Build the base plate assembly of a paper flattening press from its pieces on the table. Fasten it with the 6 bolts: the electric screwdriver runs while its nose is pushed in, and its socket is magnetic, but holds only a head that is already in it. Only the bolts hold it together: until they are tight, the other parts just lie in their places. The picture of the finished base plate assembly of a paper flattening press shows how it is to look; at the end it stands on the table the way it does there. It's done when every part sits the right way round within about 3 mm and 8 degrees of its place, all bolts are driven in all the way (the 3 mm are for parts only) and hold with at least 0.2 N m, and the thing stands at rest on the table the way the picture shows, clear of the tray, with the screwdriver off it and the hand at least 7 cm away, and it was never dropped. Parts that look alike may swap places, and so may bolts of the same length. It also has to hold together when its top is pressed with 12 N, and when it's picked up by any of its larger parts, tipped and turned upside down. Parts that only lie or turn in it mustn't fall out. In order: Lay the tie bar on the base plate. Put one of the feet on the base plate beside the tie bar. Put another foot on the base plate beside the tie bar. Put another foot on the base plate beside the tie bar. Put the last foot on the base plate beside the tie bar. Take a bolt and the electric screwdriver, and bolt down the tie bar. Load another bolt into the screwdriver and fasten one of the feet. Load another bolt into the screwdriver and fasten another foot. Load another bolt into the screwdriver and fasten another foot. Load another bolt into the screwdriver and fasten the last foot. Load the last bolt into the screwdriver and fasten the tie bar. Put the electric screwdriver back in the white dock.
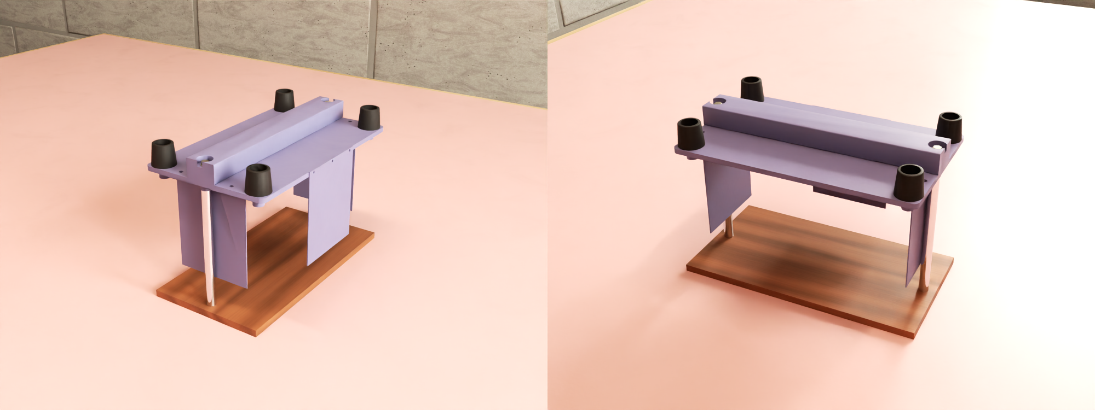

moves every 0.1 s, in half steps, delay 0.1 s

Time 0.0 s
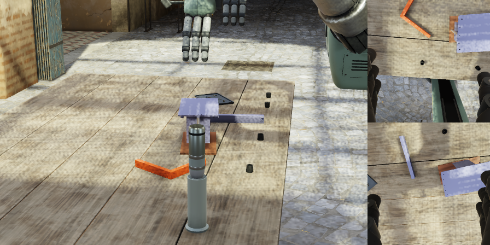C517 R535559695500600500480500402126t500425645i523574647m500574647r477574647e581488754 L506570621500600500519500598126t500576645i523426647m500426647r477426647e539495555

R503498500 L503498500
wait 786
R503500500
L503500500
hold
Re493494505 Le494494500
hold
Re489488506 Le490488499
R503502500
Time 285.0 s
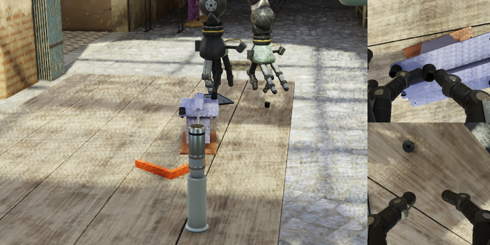C517 R564626753501600500540499409034t500474645i523603629m500525646r477598633e610508792 L512605675502600498456499410012t500516644i523422645m500486646r477422645e511503610

R534528548500552500500 L433506552
R521530528501532501500 L443512540
R509526511503516500500 L463522525
R503516500 L478526512
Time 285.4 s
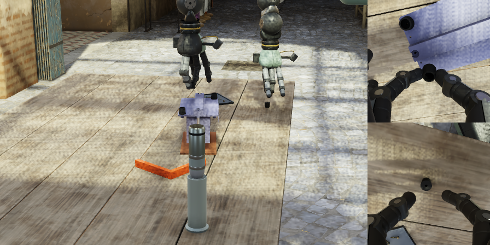C517 R571633763500600500507500400034t500473645i523603629m500525646r477598633e615508793 L498607686502600498456499410012t500516644i523422645m500486646r477422645e515504623

R501506496500500500500 L490526502
L499520499
L503510497
L503502497
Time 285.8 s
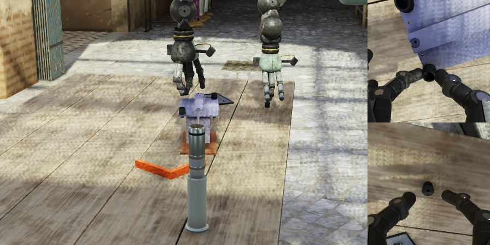C517 R570634763500600500506500400034t500474645i523603629m500525646r477598633e614509792 L496612687502600499456499410012t500516644i523422645m500486646r477422645e516507625

hold
hold
hold
hold
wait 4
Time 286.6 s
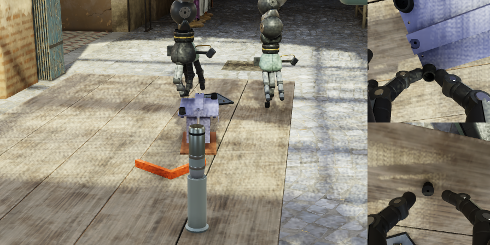C517 R570634763500600500506500400034t500474645i523603629m500525646r477598633e614509792 L496612687501600499456499410012t500516644i523422645m500486646r477422645e516507624

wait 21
Lm500512496
hold
hold
Lm500513495
hold
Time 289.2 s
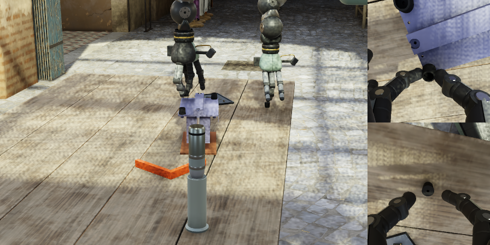C517 R570634763500600500506500400034t500474645i523603629m500525646r477598633e614509792 L496612687501600499456499410012t500516644i523422645m500486646r477422645e516507624

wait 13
L501502496
L500508497
L500510497
L501508496
L501504496
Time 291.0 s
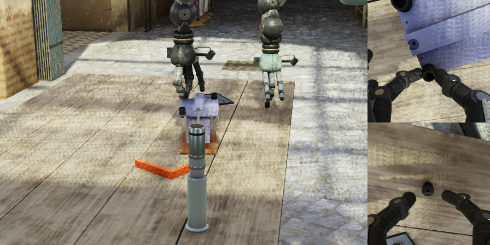C517 R570634763500600500506500400034t500474645i523603629m500525646r477598633e614509792 L496614687502600498456499410012t500516644i523422645m500486646r477422645e516509625

hold
Lt500496499m500506498
Lt500501500m500500501
Lm500499500
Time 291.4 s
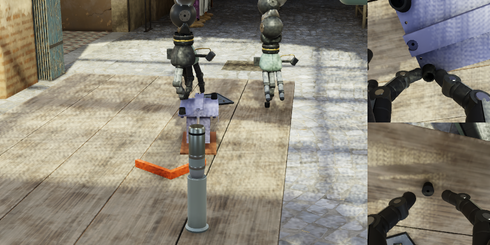C517 R570634763500600500506500400034t500474645i523603629m500525646r477598633e614509792 L496615687501600499456499410013t500516644i523422645m500485646r477422645e516509625

Lt500501500
Lt500501500m500499500
L501500499t500502500m500499500
Lt500506500i500497499m500494500r500497499
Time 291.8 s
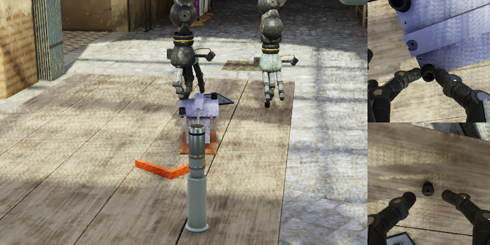C517 R570634763500600500506500400034t500474645i523603629m500525646r477598633e614509792 L495615687501600499456499410016t500517644i523422645m500483647r477422645e516509625

Lt500508501i500487493m500493500r500487493
Lt500509501i500482489m500495500r500486492
Lt500508501i500483489m500498500r500487492
Lt500507501i500487491r500488491
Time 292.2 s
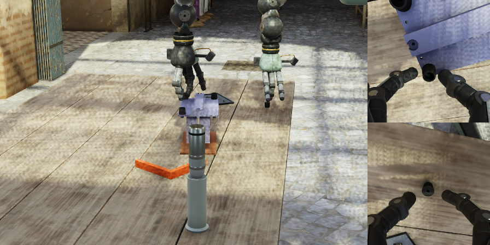C517 R570634763500600500506500400034t500474645i523603629m500525646r477598633e614509792 L495615687501600498456499410028t500523644i523406636m500478647r477409638e516509625

Lt500506501i500492494r500490492
Lr500492494
Li500498498
Lt500503501
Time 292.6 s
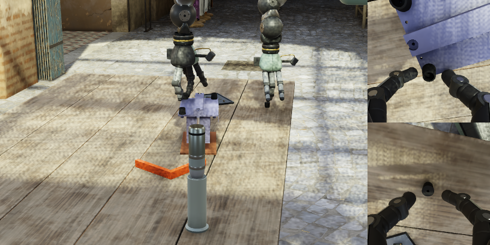C517 R570634763500600500506500400034t500474645i523603629m500525646r477598633e614509792 L495615687501600498456499410031t500527645i523399631m500478647r477398629e516509625

Lt500502501
Li500498498
Lt500501501
hold
Lt500500501i500497497
hold
Lt500500501
Lt500500501
hold
hold
Lt500499500
hold
hold
hold
hold
hold
hold
hold
Lt500498499
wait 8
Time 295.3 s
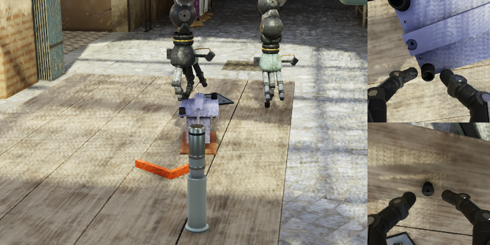C517 R570634763500600500506500400034t500474645i523603629m500525646r477598633e614509792 L495615687501600498456499410029t500524645i523399631m500478647r477398629e516509625

hold
hold
hold
hold
hold
hold
hold
hold
Lt500500501
hold
hold
hold
hold
hold
hold
hold
Lt500500499
hold
hold
hold
hold
hold
hold
Lt500500501
hold
hold
Lt500499500
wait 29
R499502499
R494512500
